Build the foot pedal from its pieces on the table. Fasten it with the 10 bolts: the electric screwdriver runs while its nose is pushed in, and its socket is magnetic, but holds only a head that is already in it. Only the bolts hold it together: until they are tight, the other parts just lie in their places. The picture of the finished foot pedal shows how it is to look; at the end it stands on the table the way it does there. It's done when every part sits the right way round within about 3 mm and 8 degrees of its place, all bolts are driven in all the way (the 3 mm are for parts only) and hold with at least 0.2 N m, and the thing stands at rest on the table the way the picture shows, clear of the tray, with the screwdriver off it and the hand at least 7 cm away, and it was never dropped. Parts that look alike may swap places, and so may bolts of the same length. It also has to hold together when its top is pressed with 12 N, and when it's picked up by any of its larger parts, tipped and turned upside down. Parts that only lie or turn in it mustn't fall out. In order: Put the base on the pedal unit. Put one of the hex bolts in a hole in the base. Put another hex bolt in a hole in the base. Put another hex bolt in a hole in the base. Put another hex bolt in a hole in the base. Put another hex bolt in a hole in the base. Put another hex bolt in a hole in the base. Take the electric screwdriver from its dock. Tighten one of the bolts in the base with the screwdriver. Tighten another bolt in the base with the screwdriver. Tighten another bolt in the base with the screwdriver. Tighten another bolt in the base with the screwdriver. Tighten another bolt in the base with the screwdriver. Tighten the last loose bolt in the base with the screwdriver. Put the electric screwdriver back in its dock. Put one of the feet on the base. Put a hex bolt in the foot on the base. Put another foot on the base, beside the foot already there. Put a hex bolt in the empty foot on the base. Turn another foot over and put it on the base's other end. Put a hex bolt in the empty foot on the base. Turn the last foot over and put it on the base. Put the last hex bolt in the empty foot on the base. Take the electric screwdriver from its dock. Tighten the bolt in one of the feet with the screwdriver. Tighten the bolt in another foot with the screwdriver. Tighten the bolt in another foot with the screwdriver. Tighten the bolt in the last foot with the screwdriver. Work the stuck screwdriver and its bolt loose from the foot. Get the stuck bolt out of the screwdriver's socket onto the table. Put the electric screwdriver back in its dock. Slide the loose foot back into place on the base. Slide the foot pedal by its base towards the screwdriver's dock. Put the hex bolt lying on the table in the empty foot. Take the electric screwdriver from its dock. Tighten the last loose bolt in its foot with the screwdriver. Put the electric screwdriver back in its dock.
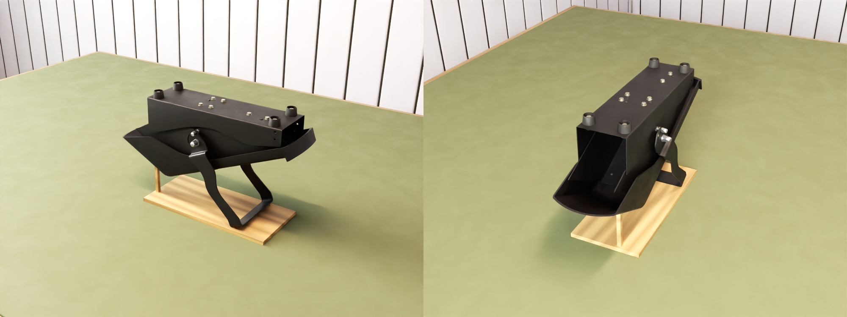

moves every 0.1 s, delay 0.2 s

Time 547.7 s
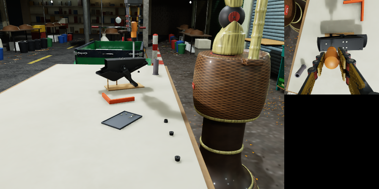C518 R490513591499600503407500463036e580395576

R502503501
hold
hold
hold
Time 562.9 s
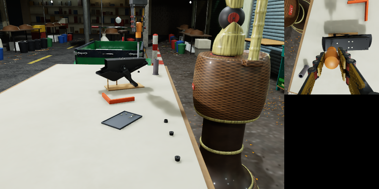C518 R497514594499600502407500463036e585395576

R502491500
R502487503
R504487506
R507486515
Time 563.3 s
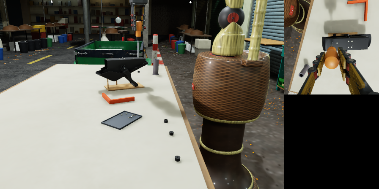C518 R497512594499600502407500463036e586394576

R512486526
R517485539
R521487548
R523489553
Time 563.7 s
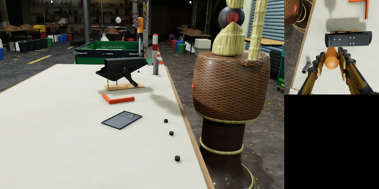C518 R500507601499600501407499463036e589393576

R524491555
R523493555
R522495556
R522500556
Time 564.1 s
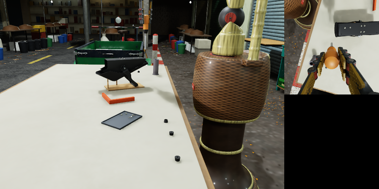C518 R509504622498600501407499463036e594392580

R523505554
R523512552
R523518550
R521523547
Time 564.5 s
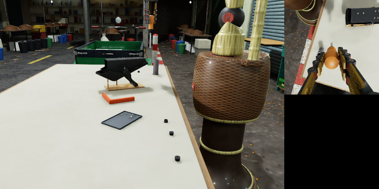C518 R518505644499600500407499463036e593393586

R520527545
R517528541
R515528535
R510523525
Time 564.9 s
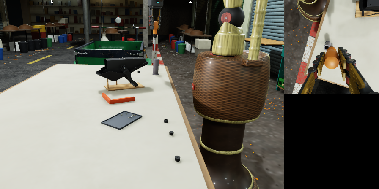C518 R526515663499600500407499463036e590397596

R506517514
R503510505
hold
hold
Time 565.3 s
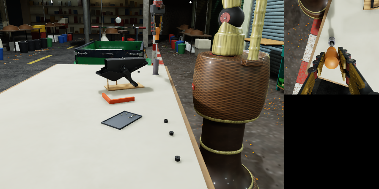C518 R529524673499600501407499463036e586401604

hold
hold
hold
hold
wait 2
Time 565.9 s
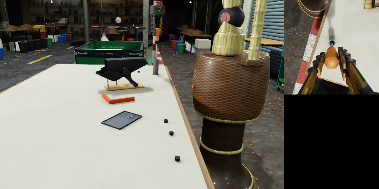C518 R529525673499600501407500463036e586401605

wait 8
R501498499
R501501499500500501500
R501505499
R501512498
R501517498
R501524499
R501528500
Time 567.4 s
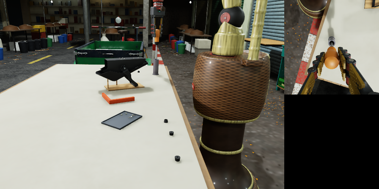C518 R529528673498600501407499463036e585402606

R502532499
R501532498
R501530498
R500525499
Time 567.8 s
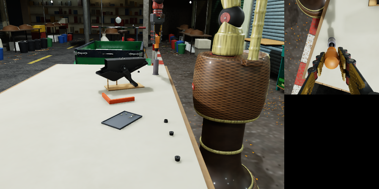C518 R529540673498600501407499463036e582406610

R500518499
R501512498
R501508498
R502505499
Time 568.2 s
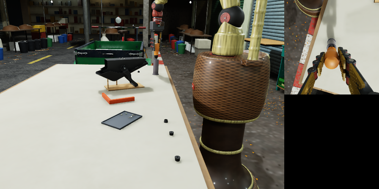C518 R529551673498600501407499463036e578410614

R501503500
R501502499
hold
hold
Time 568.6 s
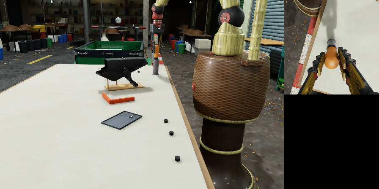C518 R529555673498600501407499463036e577412616

hold
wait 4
R501501498500500500516
hold
hold
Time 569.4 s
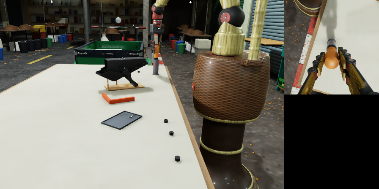C518 R529555673498600502407499463036e576412616

hold
hold
hold
hold
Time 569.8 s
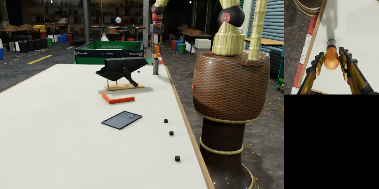C518 R529556672499600501407499463046e576412616

hold
R501493499
R500486500
R500476500
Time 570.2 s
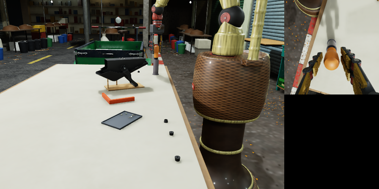C518 R529556672499600501407499463052e576412616

R501468500
R501468500
R500476500500499500500
R495484502500496500500
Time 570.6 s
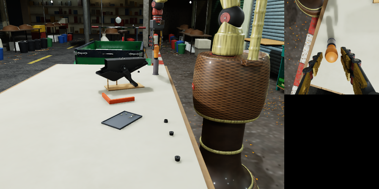C518 R529546673498600502407499463052e579409613

R488485506500492500500
R477486512500487500476
R467491517500480500500
R459499520500474500500
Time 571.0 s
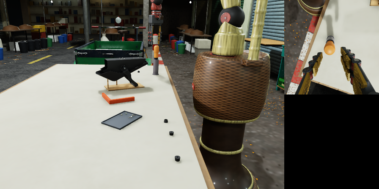C518 R526539675498600502410499456052e580407611

R457507520500470501500
R461519516501469501500
R469529512501469501500
R476540507501469501500
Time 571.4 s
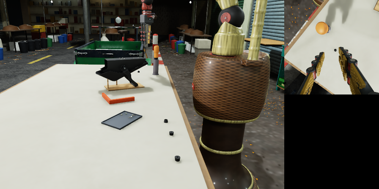C518 R509541684498600500432499427036e570414618

R481545505500469502500
R484550502500469502500
R486552502501469501500
R488551501501472501500
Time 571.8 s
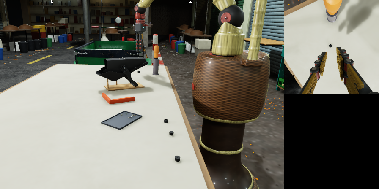C518 R498557688498600498468498405028e560425625

R490546501501475501500
R493537501501481502500
R496526500501488501500
R498514500501494501500
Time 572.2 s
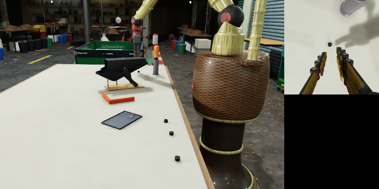C518 R492577689499600497506498400028e552439631

hold
hold
hold
hold
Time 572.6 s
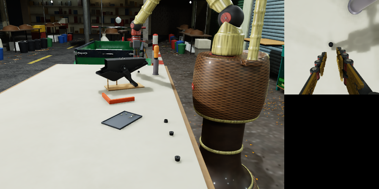C518 R491583689498600498514498401028e549444633

hold
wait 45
R504503499500500500503
R510512500
R514519501
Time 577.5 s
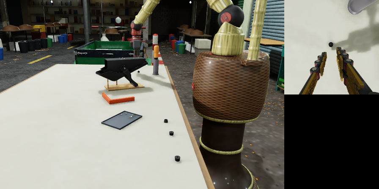C518 R491583689498600498514498401028e549444633

R512518502
R507512502500500501503
R504509500500500500503
R502506499500500500503
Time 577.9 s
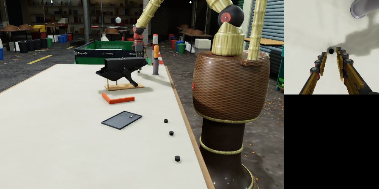C518 R495590690498600498514498401028e550447635

R501505499500500500503
R501503499501500500495
R501502499
R501501498
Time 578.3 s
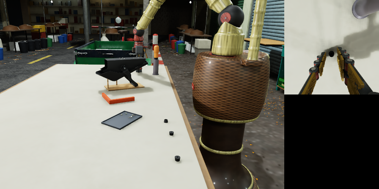C518 R495593690498600497514498401031e549449636

hold
R501499499500500501482
hold
hold
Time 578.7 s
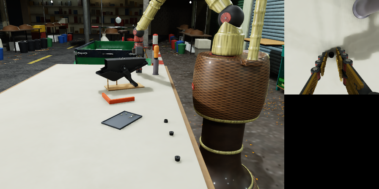C518 R495594690498600498514498401024e549450636

hold
hold
hold
hold
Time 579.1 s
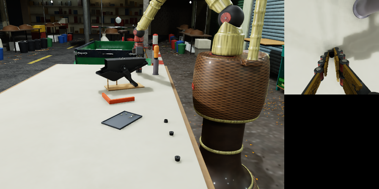C518 R495595690497600498514498401014e549450636

hold
hold
R501496499
R501495499
R501492500
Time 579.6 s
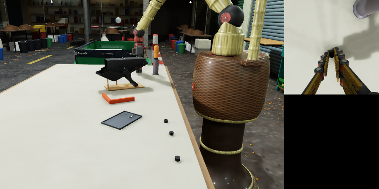C518 R495594690497600498514498401014e549450636

R501491500
R501492500
hold
hold
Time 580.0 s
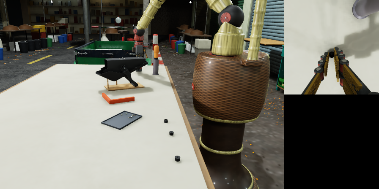C518 R495592690497600498514499401014e550448636

hold
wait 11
R500495498
R499488495
R496479490
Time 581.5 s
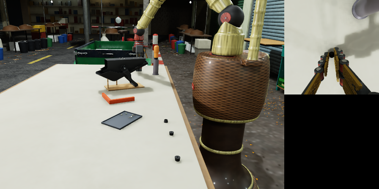C518 R495592690497600498514498401013e550448636

R493469481
R489461472
R486455466
R485452464499501499500
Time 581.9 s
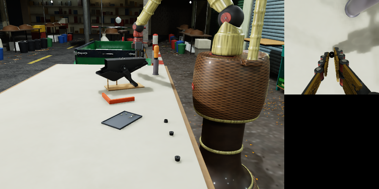C518 R493584686497600499514499401014e550443632

R484452463
R484453461
R484454459
R484455458499501500500
